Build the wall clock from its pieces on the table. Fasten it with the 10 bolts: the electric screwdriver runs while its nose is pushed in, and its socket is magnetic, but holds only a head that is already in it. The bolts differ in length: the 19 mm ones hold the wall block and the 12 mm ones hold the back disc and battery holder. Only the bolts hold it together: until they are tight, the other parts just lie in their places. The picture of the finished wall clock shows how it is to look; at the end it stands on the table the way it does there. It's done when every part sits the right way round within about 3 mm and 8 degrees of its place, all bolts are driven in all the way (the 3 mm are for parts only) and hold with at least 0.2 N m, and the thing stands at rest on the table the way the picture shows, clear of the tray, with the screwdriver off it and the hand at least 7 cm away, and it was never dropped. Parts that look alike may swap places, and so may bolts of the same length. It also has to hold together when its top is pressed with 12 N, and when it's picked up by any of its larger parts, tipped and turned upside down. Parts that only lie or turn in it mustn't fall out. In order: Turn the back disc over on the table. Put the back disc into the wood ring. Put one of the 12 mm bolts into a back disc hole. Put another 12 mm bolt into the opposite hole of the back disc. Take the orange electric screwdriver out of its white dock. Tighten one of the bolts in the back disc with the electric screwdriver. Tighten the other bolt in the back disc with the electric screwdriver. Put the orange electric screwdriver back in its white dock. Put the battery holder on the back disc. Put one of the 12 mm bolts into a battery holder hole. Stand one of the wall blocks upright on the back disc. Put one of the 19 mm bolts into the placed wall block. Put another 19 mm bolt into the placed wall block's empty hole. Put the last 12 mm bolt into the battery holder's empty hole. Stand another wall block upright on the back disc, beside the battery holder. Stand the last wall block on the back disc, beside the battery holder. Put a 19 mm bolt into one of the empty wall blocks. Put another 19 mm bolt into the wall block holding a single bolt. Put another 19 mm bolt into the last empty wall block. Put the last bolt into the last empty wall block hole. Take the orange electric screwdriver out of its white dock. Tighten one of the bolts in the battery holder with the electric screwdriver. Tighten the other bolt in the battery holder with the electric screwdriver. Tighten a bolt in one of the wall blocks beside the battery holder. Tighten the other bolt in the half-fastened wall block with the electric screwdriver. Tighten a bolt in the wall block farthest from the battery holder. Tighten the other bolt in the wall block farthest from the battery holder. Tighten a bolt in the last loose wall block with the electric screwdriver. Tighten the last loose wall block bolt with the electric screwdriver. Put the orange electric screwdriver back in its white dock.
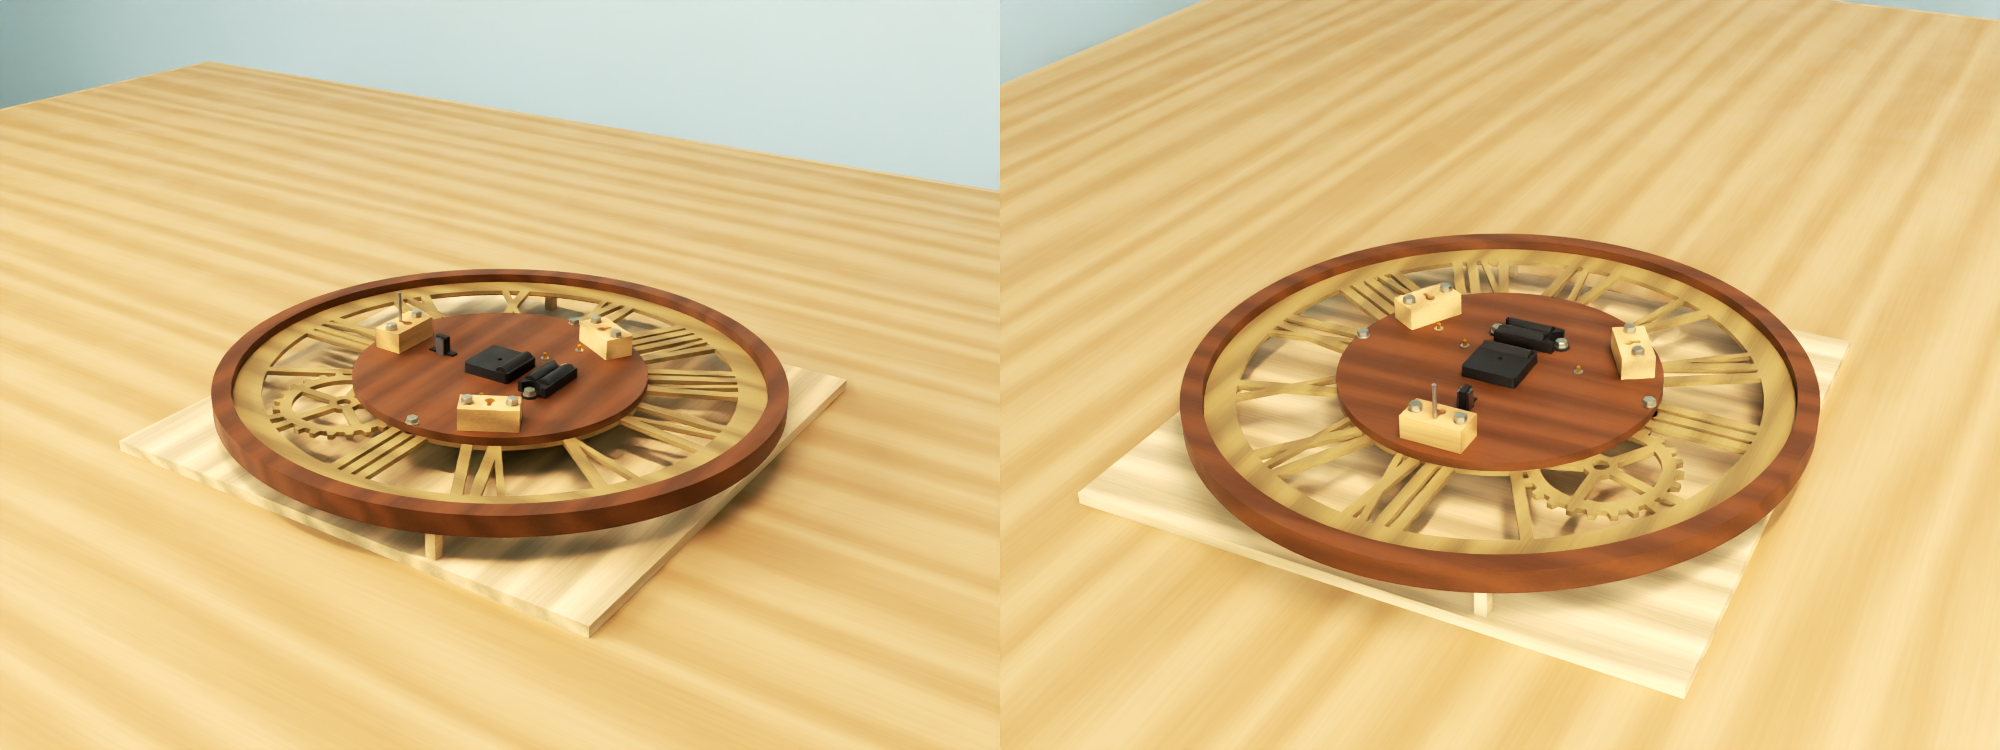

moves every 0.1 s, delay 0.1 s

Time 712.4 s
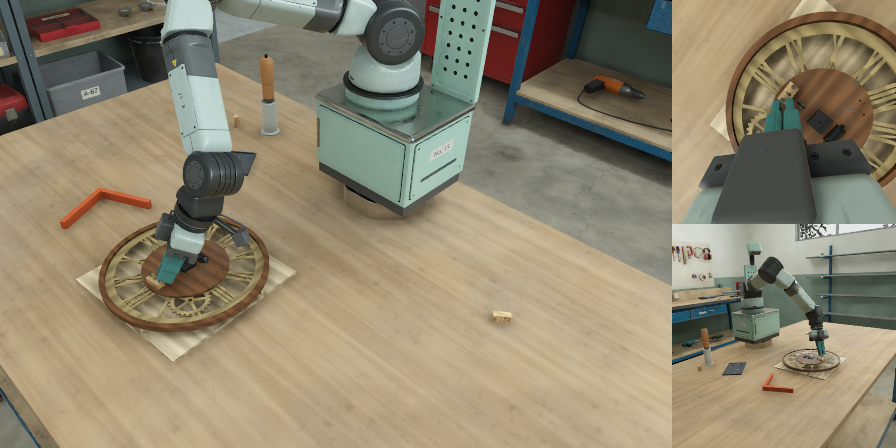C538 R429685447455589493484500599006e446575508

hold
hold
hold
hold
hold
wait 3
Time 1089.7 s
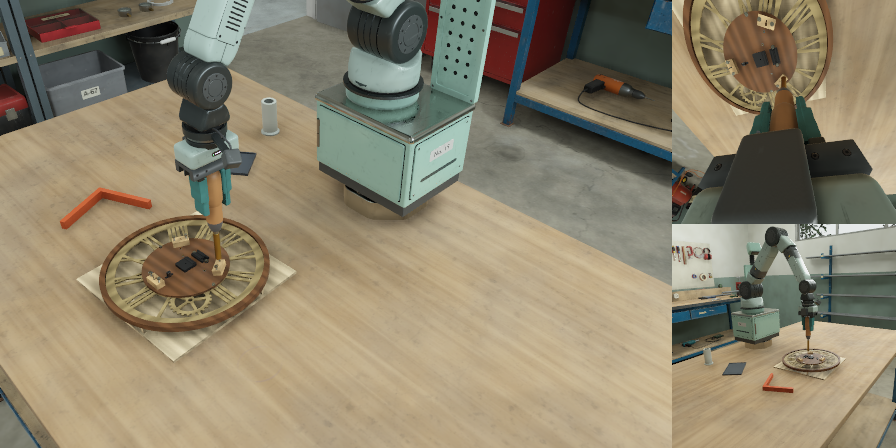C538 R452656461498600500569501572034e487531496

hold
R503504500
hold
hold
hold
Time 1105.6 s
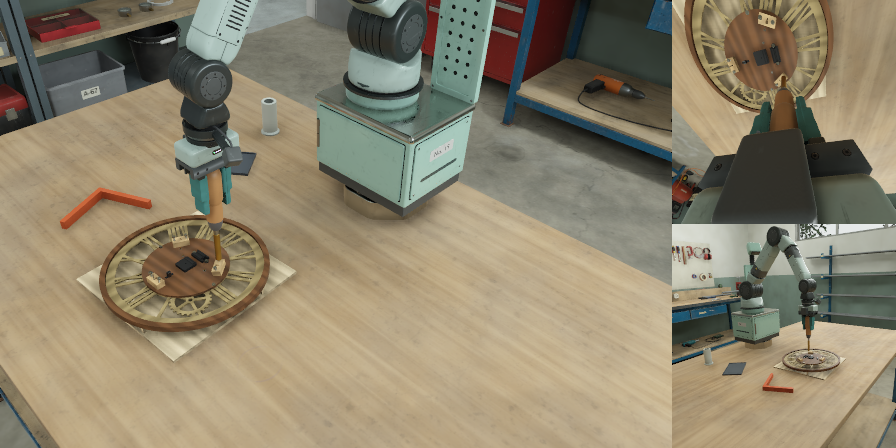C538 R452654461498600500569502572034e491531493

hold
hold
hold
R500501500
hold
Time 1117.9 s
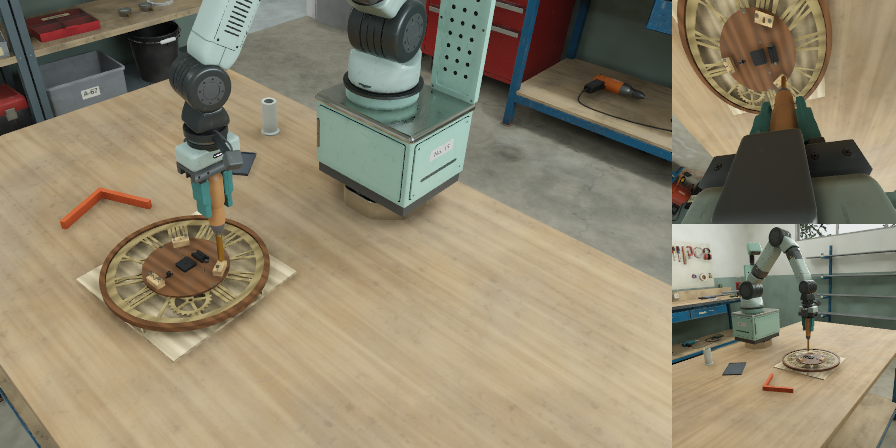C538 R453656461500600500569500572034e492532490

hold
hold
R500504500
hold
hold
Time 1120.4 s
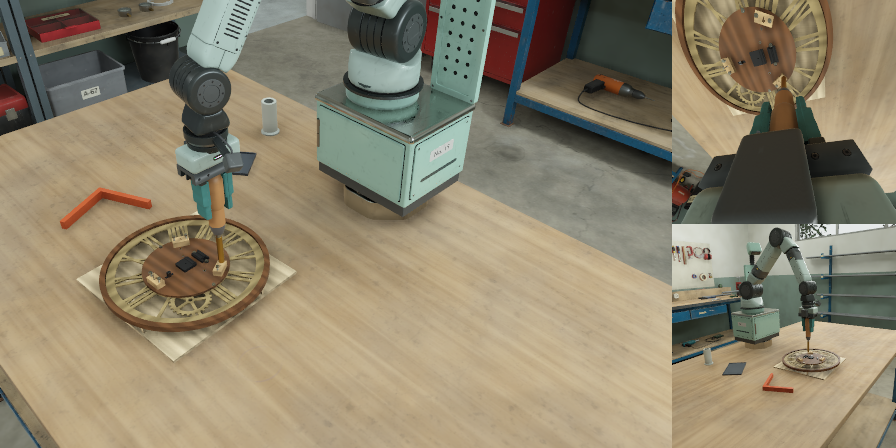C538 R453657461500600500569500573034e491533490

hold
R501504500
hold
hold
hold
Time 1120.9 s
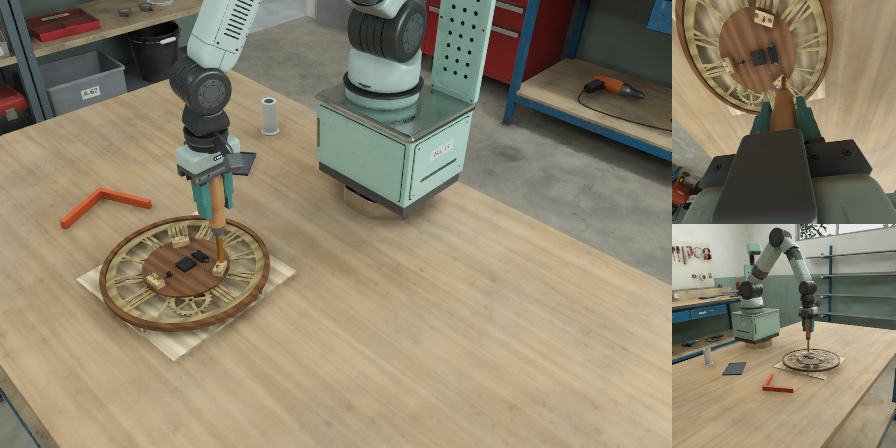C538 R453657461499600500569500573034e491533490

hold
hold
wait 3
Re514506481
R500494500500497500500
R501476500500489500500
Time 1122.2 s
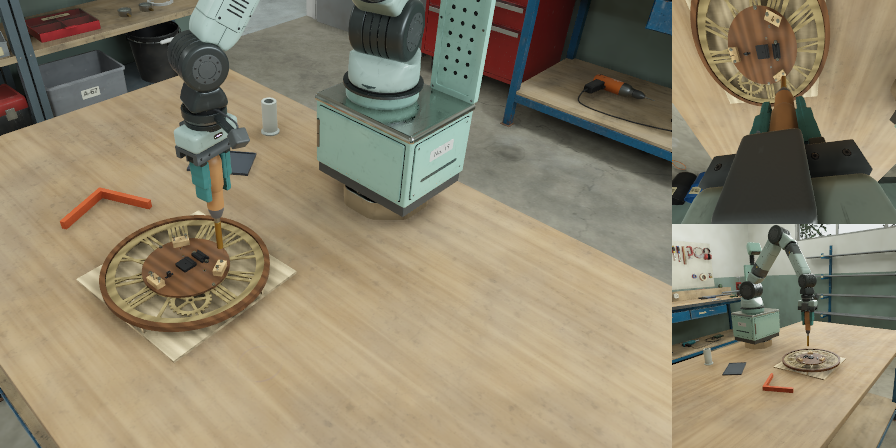C538 R453648461500600500558500581034e499528491

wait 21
R499500498
R498501491
R497503486
R498504488
R499504491
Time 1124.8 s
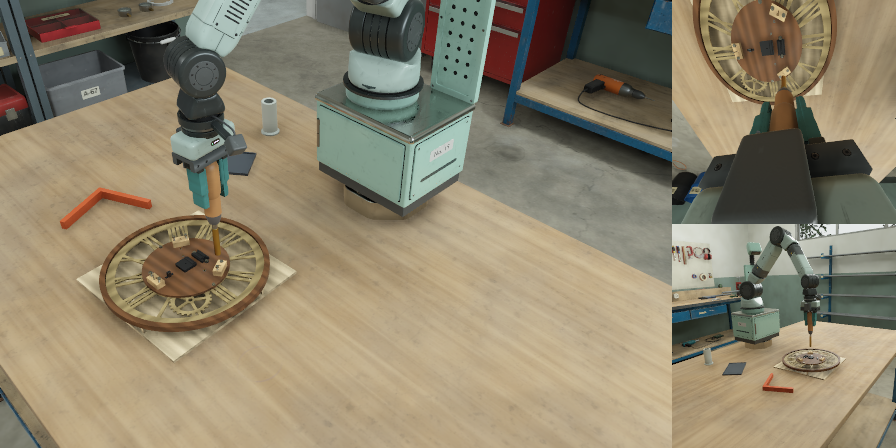C538 R452649457500600500558500581034e498530489

R499504496
R499504499
R500504500
R500504500
R500504500
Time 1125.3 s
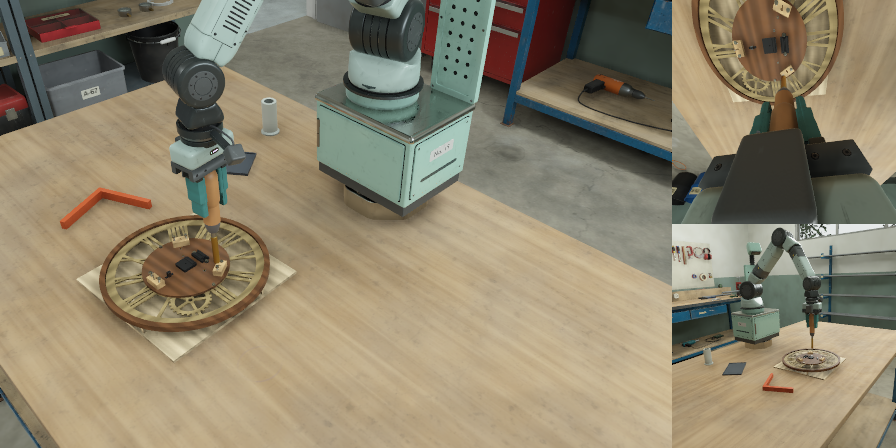C538 R452652455500600500558500581034e497532486

R500504500
R500504500
R500504500
R500504500
R501505500
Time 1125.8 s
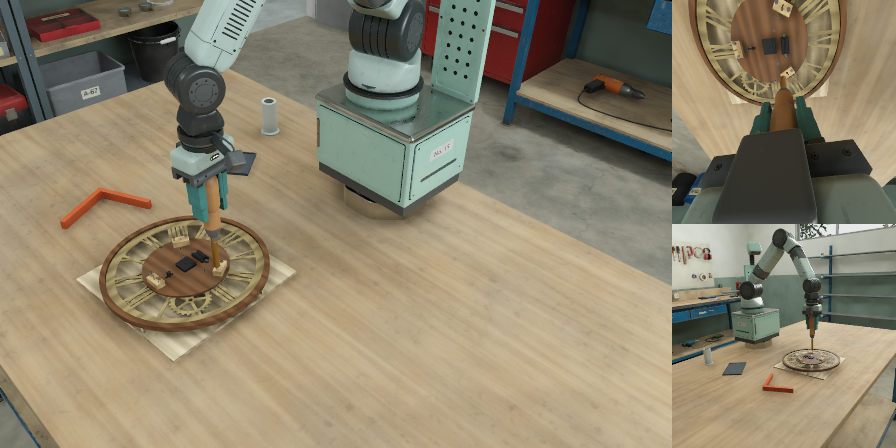C538 R452654455499600500558501581034e496533485

hold
hold
R500502500
R500503500
hold
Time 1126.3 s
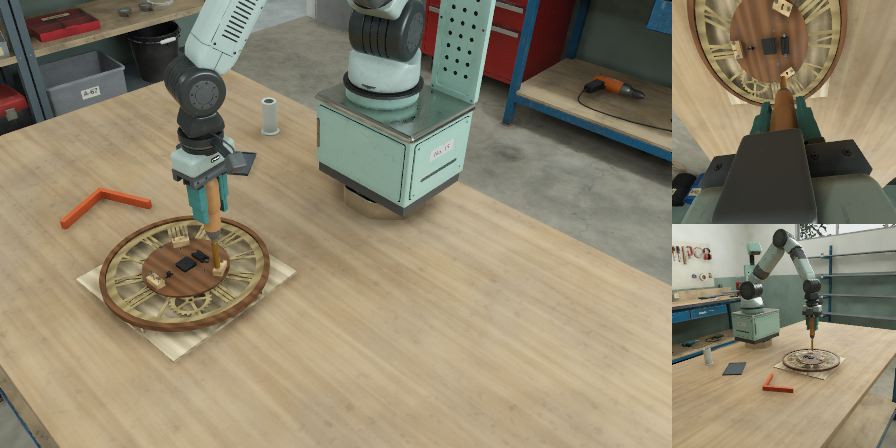C538 R452655455500600500558500581034e496534485

R501503500
hold
R501504501
hold
R500503500
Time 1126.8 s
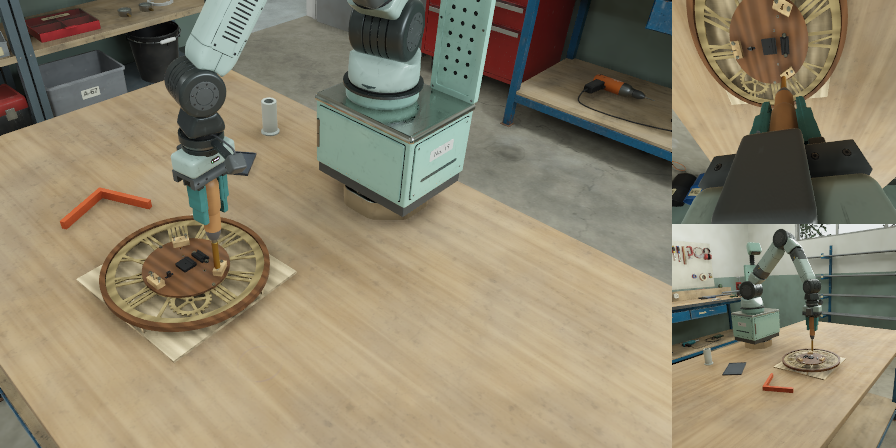C538 R452656455499600500558501581034e496534485

R500503500
hold
hold
hold
R500504501
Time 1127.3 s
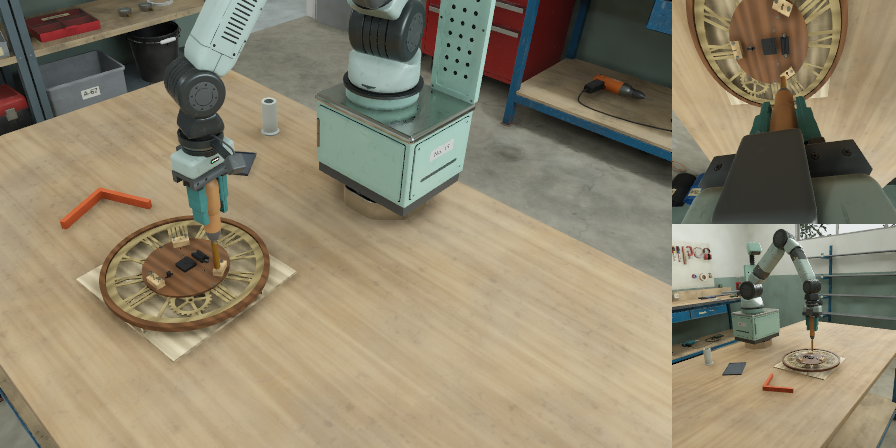C538 R452656455500600500558500581034e495534485

hold
hold
hold
hold
R501504500
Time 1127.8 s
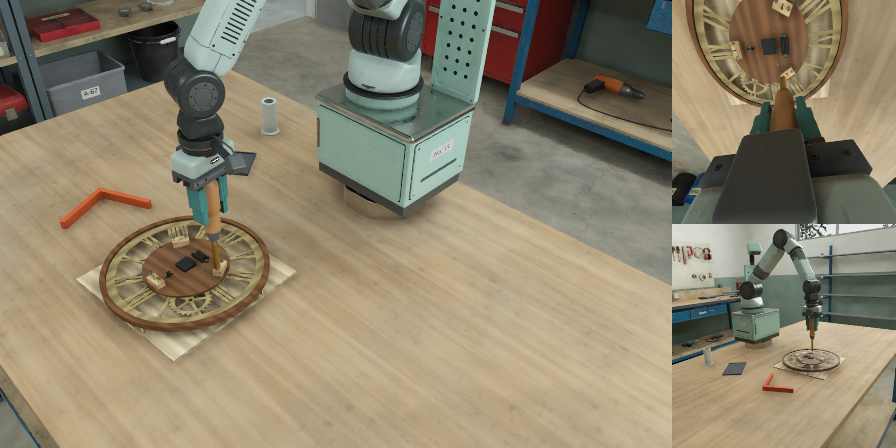C538 R452656455500600500558501581034e495534485

hold
hold
hold
R500504501
hold
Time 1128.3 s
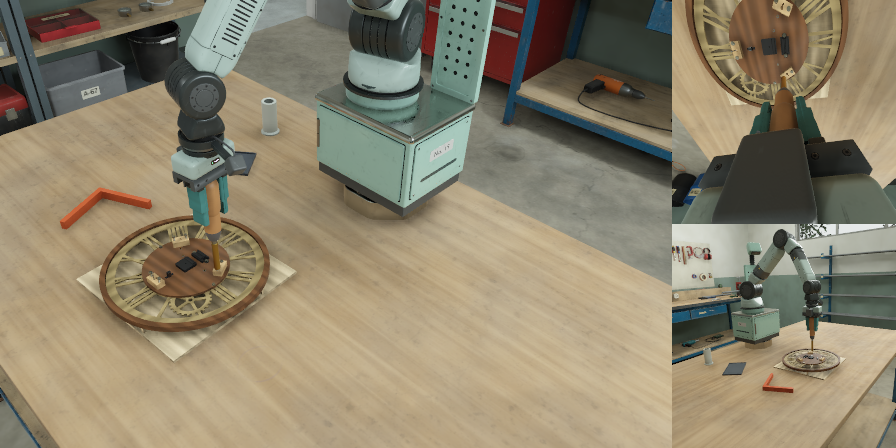C538 R452656455499600500558501581034e495535484

hold
hold
hold
hold
R500504500
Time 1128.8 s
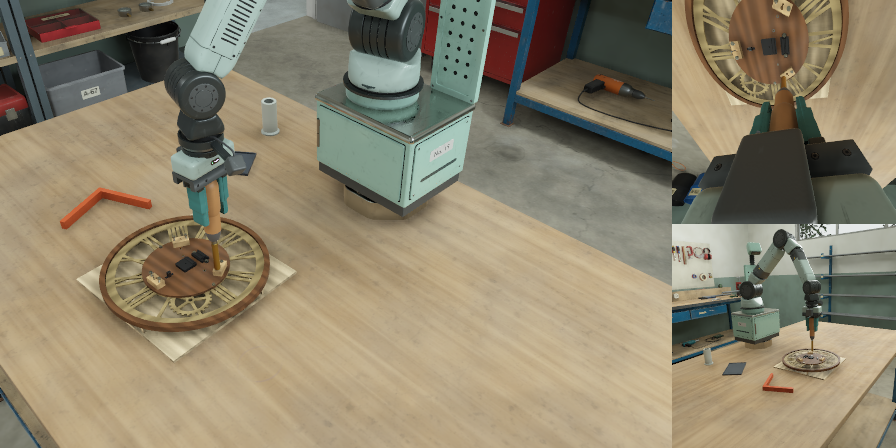C538 R452657455500600500558501581034e495535484

hold
hold
hold
hold
R501504501
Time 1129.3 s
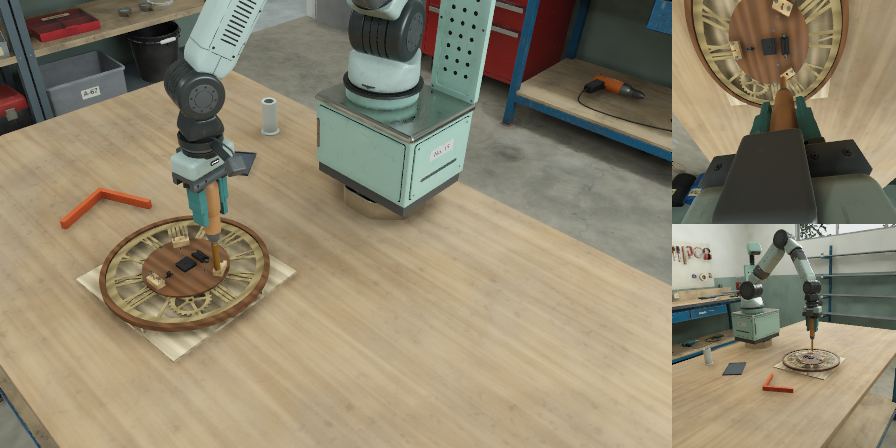C538 R452657455500600500558500581034e495535484

hold
hold
hold
R500504500
hold
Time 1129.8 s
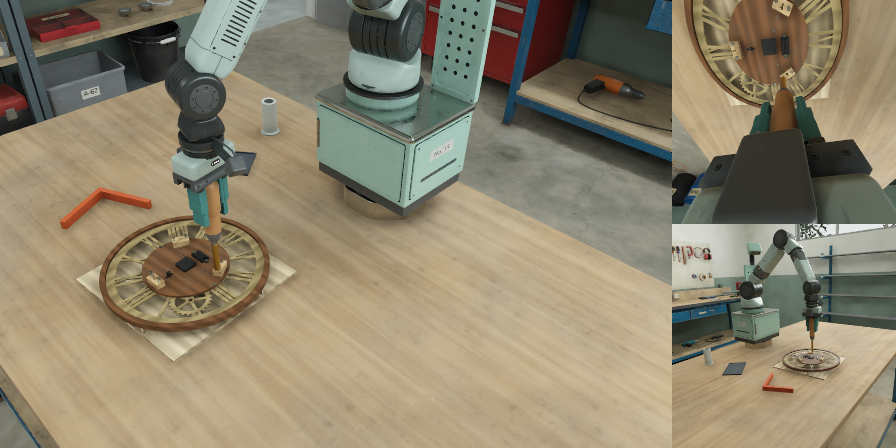C538 R452657455499600500558501581034e495535484

hold
hold
hold
hold
R501504501
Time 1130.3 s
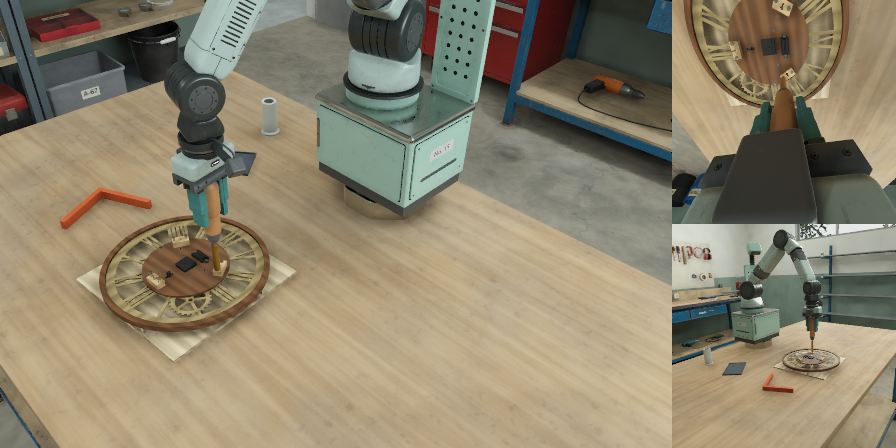C538 R452657455500600500558500581034e495535484

hold
hold
hold
R500504500
hold
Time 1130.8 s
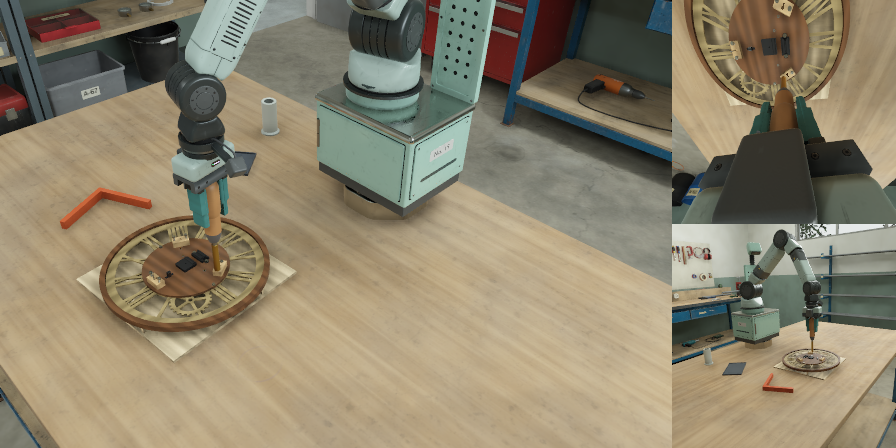C538 R452657455499600500558501582034e495535484

hold
hold
hold
hold
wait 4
Re504503493
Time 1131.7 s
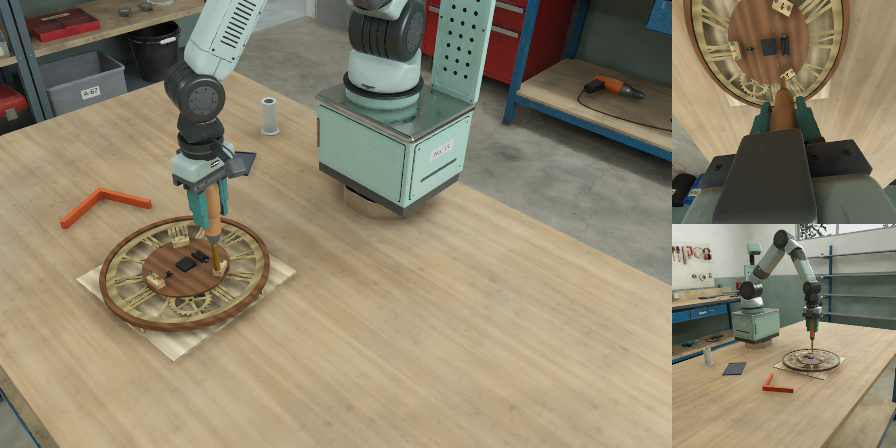C538 R452657455500600500558500581034e495535484

R501491501500495500500
R501472500500488500500
R500471500500488500500
R499483500
hold
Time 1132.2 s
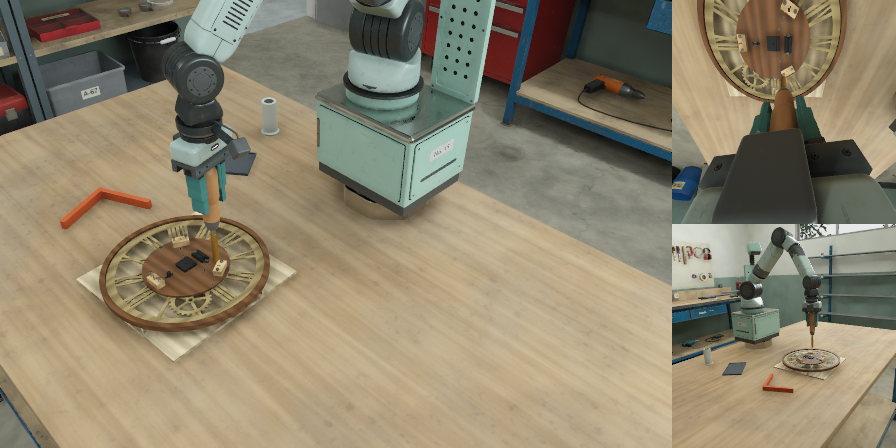C538 R452649455500600500548501588034e499531487

R500499500
hold
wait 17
R497499499
R492499498
R482499495
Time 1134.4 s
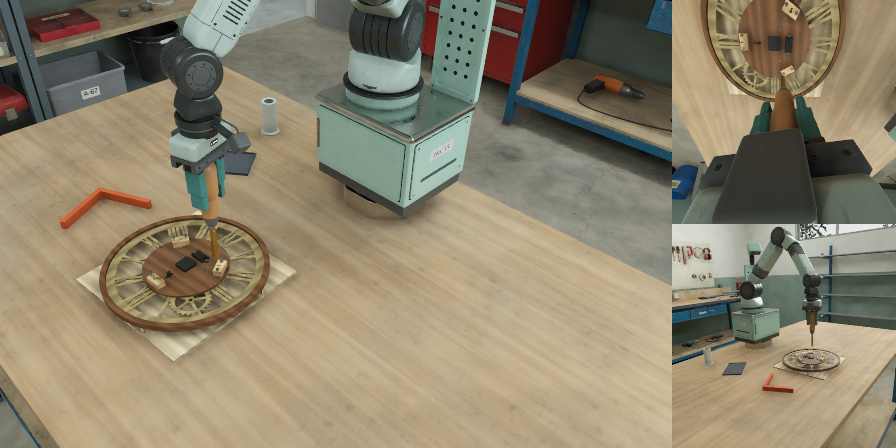C538 R452648455500600500547500588034e499531487

R472499491
R467499490
R466501490
R467505489
R470509490
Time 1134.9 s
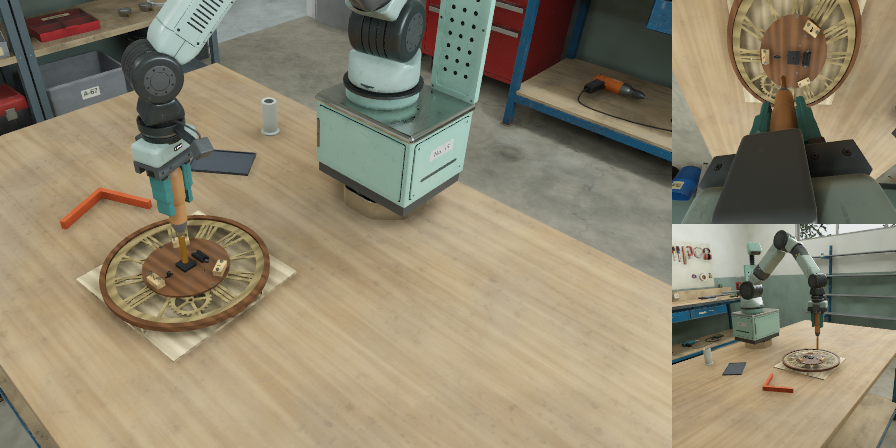C538 R437648451500600500547500588034e491538484

R480509494
R490506497
R496502498
hold
R500499500
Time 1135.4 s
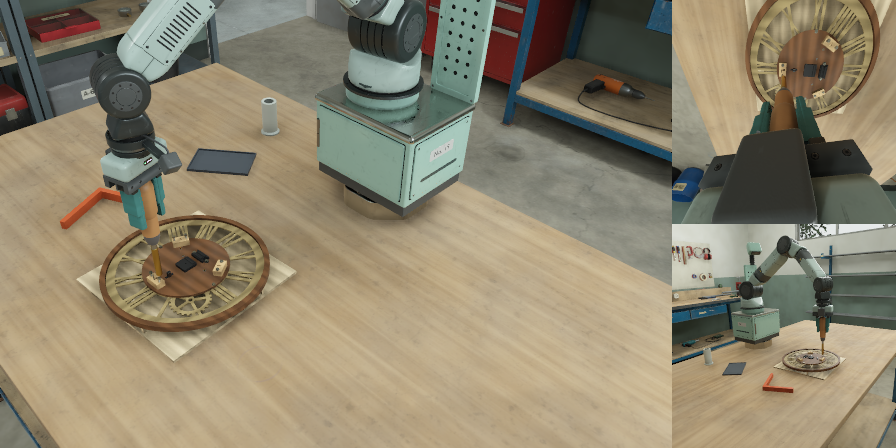C538 R428652447500600500547500588034e484545481

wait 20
R500500500
R499503499
R499505499
R500505500
R500504500
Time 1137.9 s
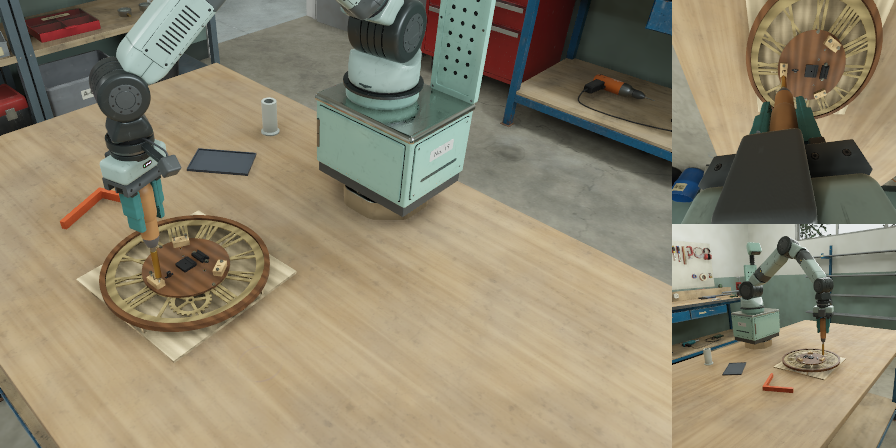C538 R427654447500600500547500588034e484545480

R500505500
R500506501
R500504501
hold
R501503500
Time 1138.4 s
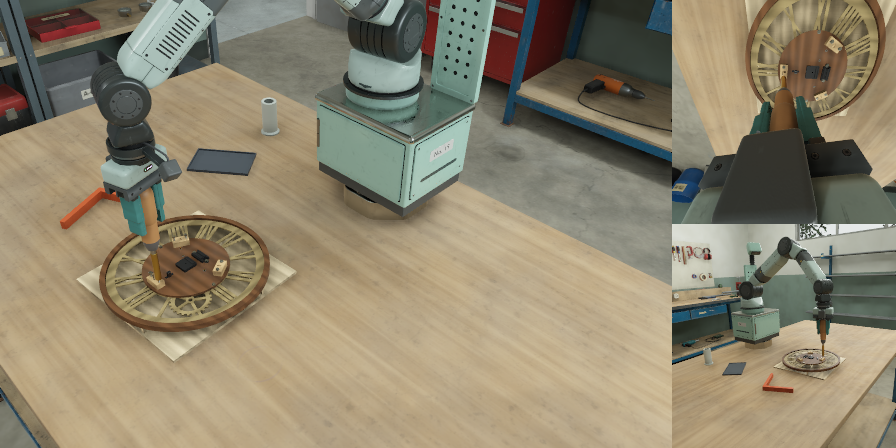C538 R427655447500600499547501588034e483546480

R500504500
hold
hold
R500504501
hold
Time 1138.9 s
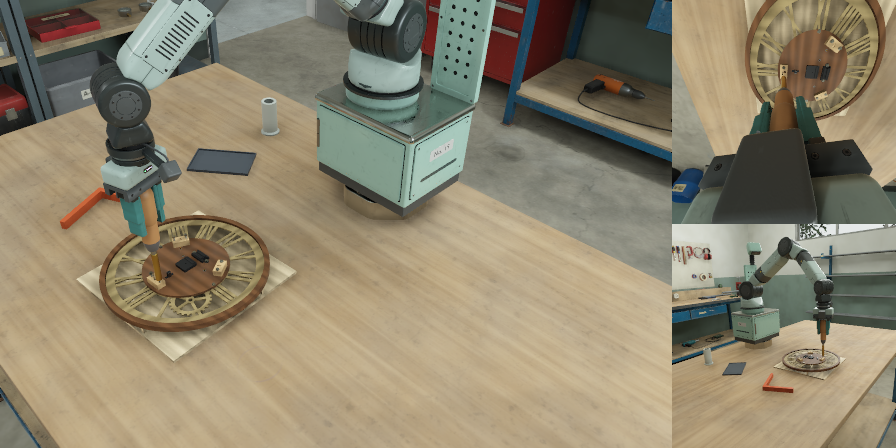C538 R427655447500600500547500588034e483547480

hold
R500504500
hold
hold
R501504501
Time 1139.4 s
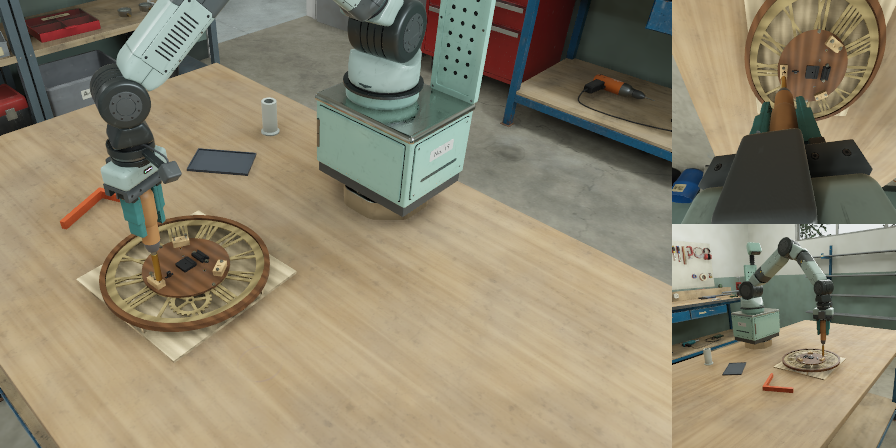C538 R427656447500600500547500588034e483547479

hold
hold
R500504500
hold
hold
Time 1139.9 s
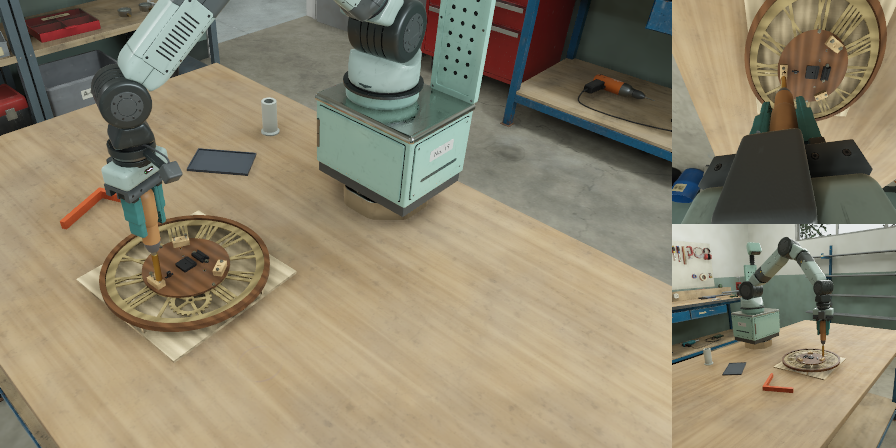C538 R427656447500600500547500588034e483547479

hold
R500505501
hold
hold
hold
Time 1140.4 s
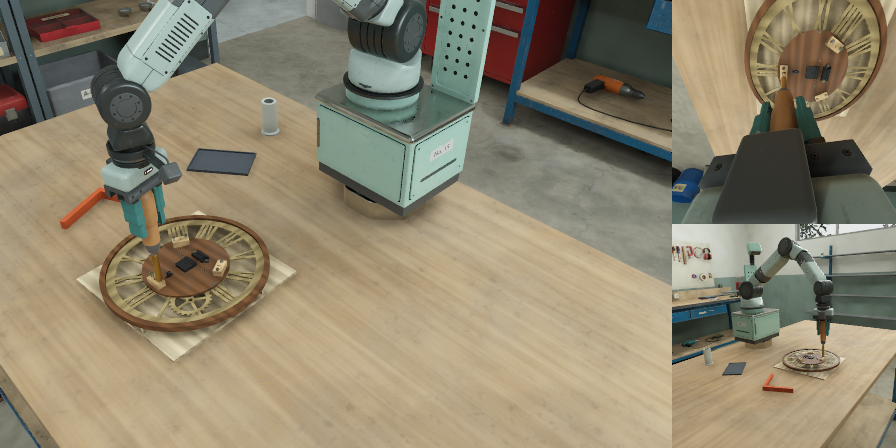C538 R427656447500600500547500588034e483547479

hold
hold
hold
R501505500
hold
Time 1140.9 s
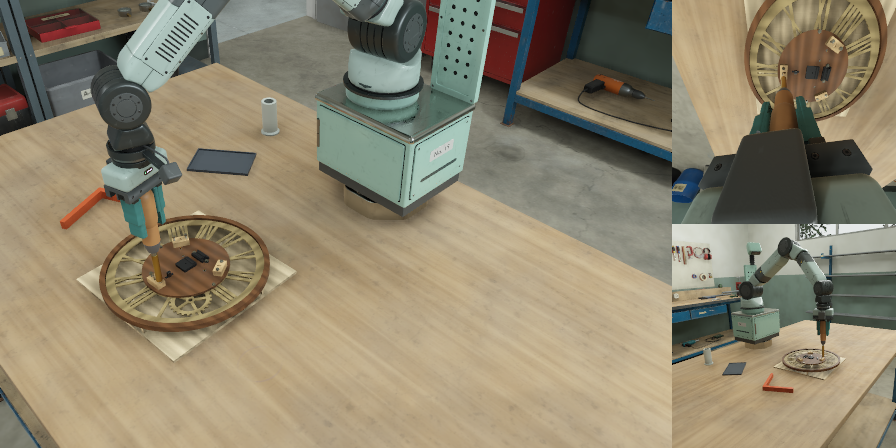C538 R427656447500600500547500588034e483547479

hold
hold
hold
hold
hold
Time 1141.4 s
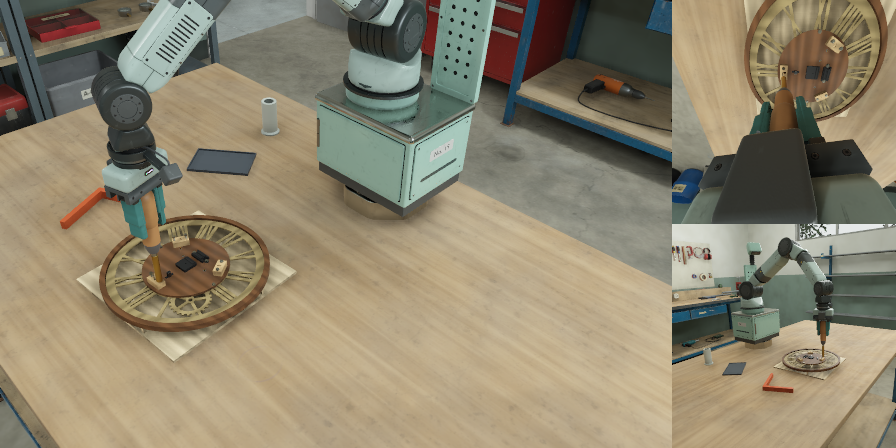C538 R427657447500600500547500588034e483547479

R500505501
hold
hold
hold
hold
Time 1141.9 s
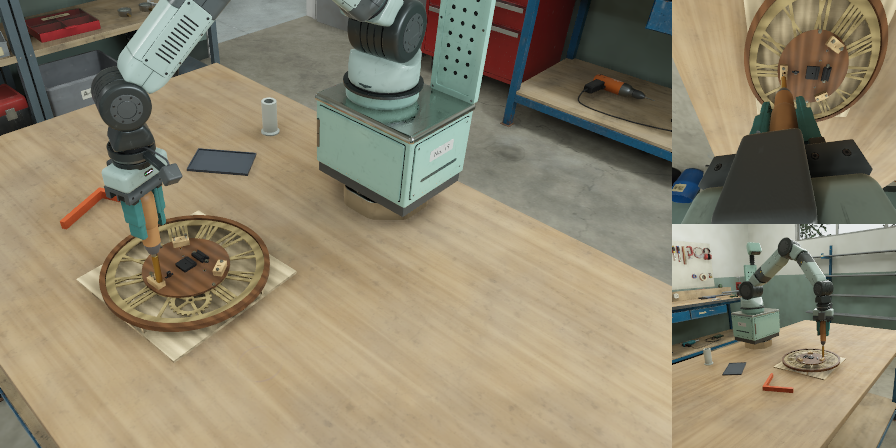C538 R427657447500600500547500588034e483547479

hold
hold
hold
R501505500
hold
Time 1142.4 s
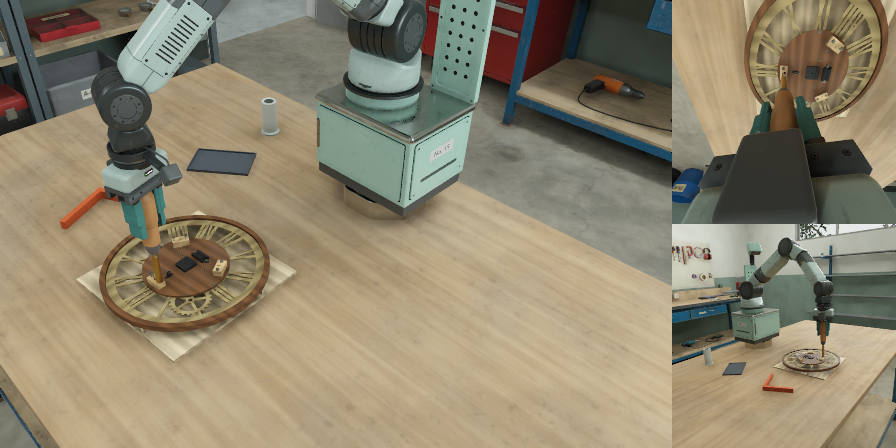C538 R427657447500600500547500588034e483547479

hold
R500504501
hold
hold
hold
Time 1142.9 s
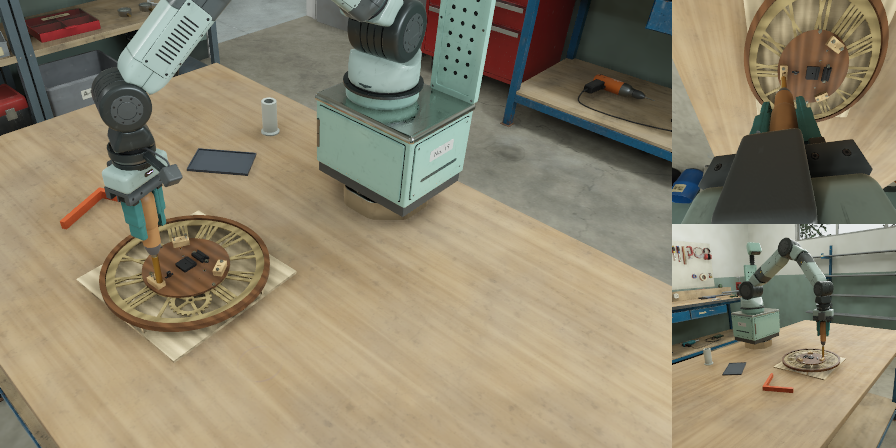C538 R427657447500600500547500588034e482547479

R501505500
hold
hold
hold
hold
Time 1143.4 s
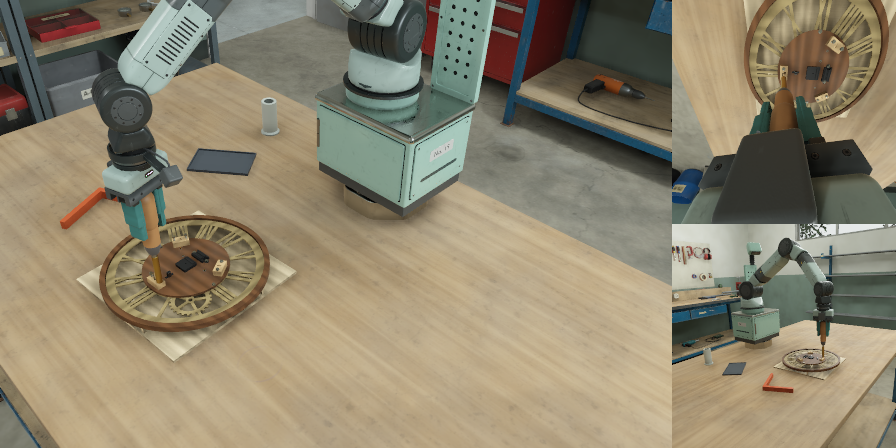C538 R427657447500600500547500588034e483547479

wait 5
R501501501500499500500
R501484501500492500500
R501469501500486500500
R500474500500490500500
R500490500
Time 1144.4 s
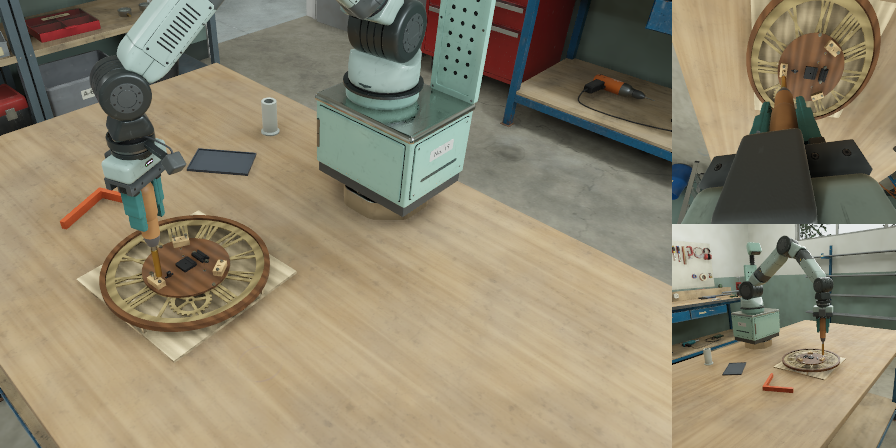C538 R428653447500600500539500592034e484544482

hold
hold
hold
hold
hold
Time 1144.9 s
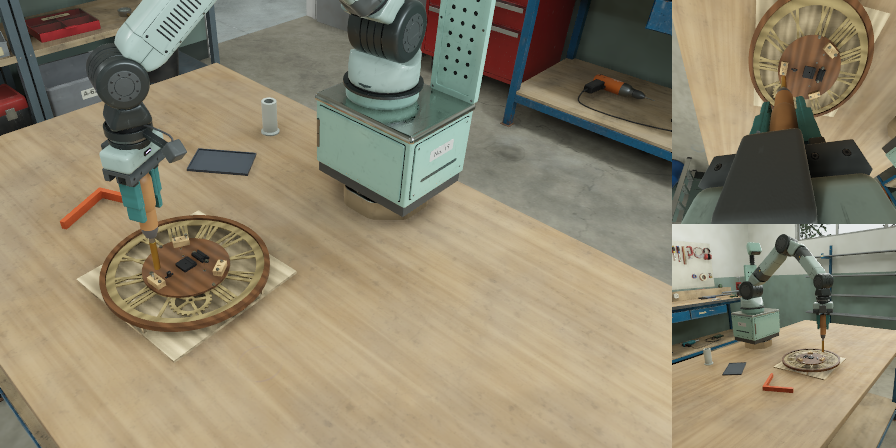C538 R428648447500600500534500594034e485543483

hold
hold
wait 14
R497500503
R491503508
R488505510
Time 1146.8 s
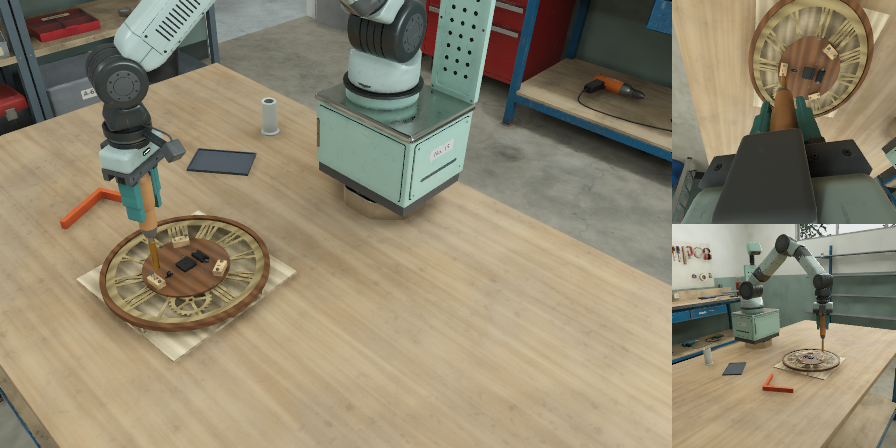C538 R427649448500600500534500594034e484543483

R491505508
R495504505
R498504502
R499504500
R500505500
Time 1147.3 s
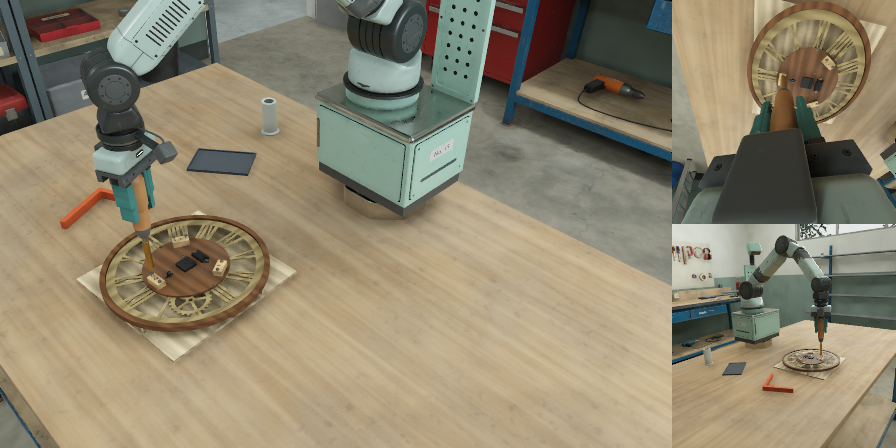C538 R423652451500600500534500594034e481545483

R500505500
R500505500
R500504500
R500504500
R500506500
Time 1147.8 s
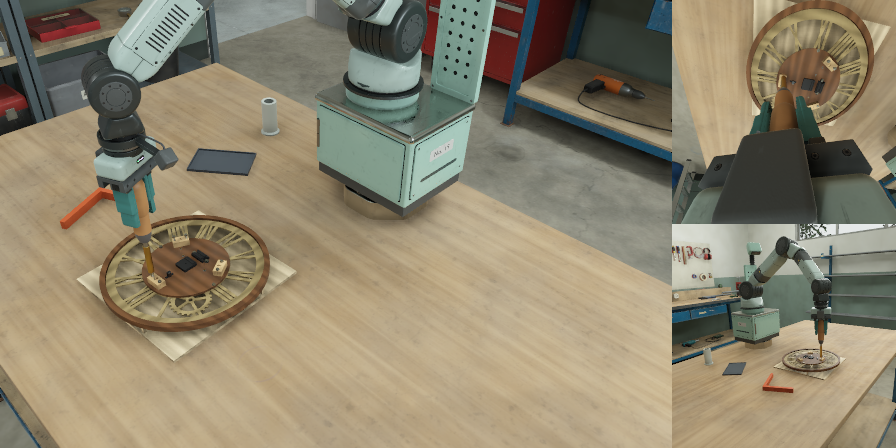C538 R423654451500600500534500594034e480546483

R500504500
hold
R500503500
R500504500
hold
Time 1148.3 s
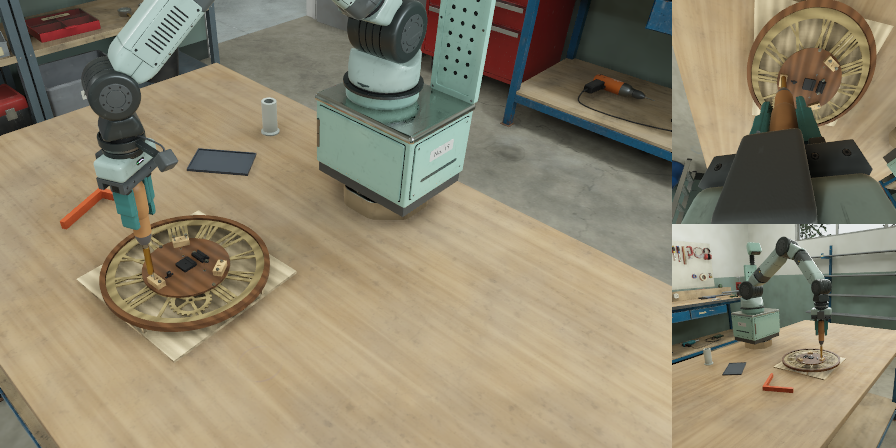C538 R423655451500600499534501594034e480546483

R500503501
R500504501
hold
hold
R500504501
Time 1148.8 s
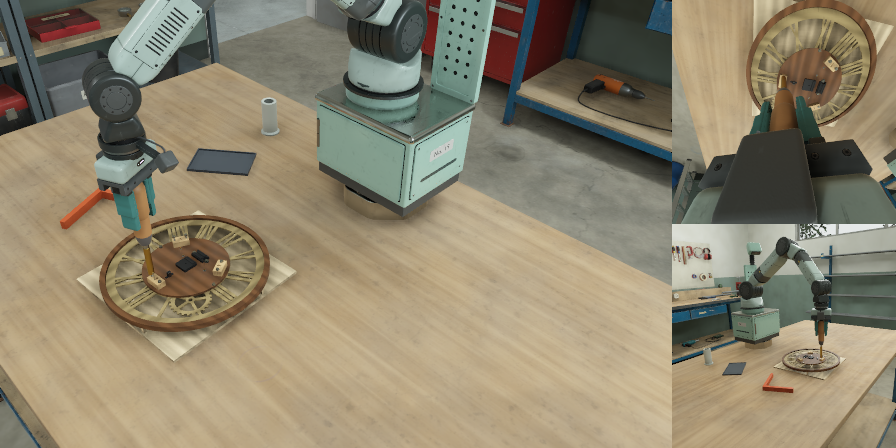C538 R423655451500600499534501594034e480547483

hold
hold
R501504501
hold
R501504501
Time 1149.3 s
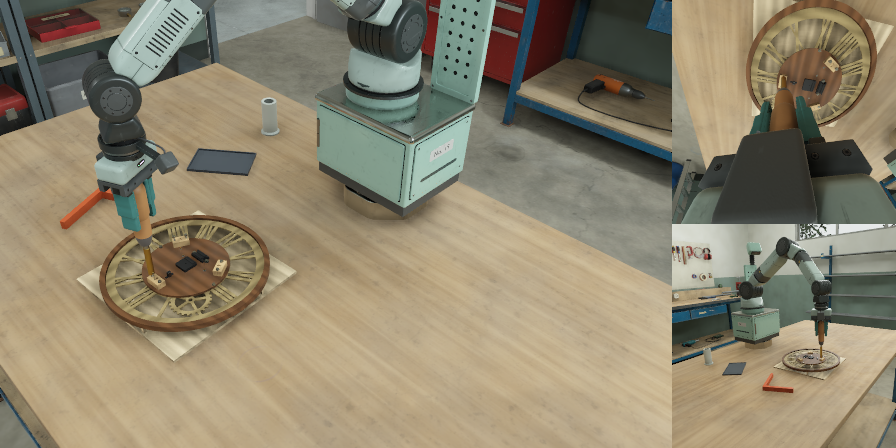C538 R423656451500600499534501594034e479547482

hold
hold
R501504500
R501505501
hold
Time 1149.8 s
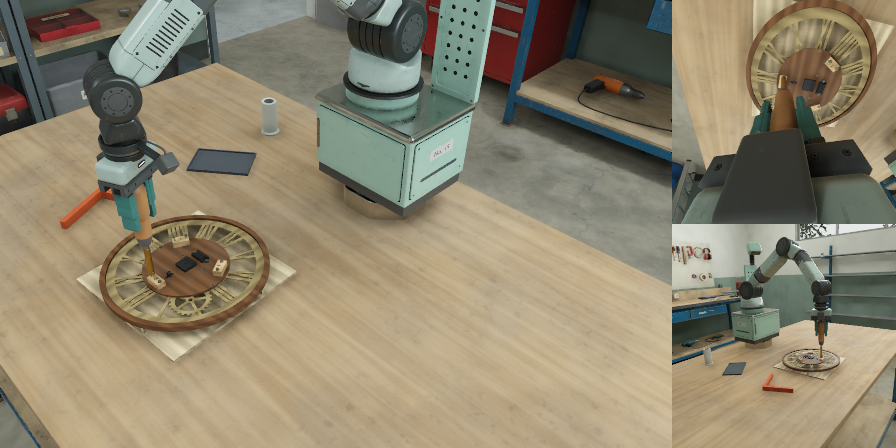C538 R423656451499600500534500594034e480547482

hold
hold
hold
hold
R500504501
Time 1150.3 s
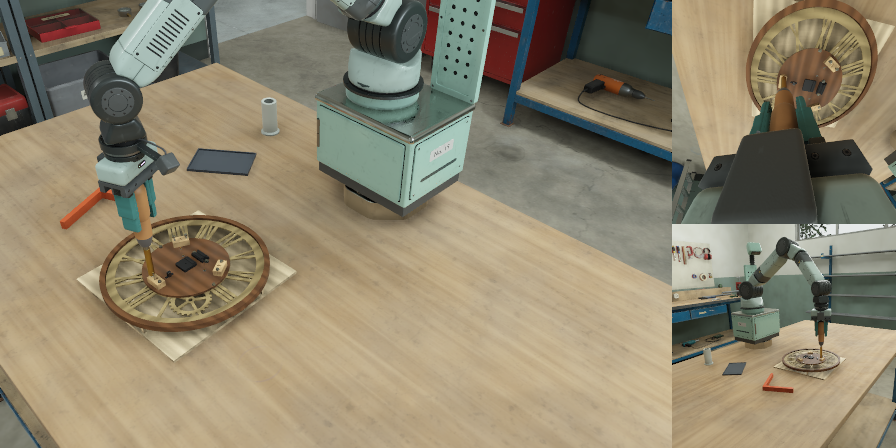C538 R423656451499600499534501594034e480547482

R500505501
hold
R501504501
hold
hold
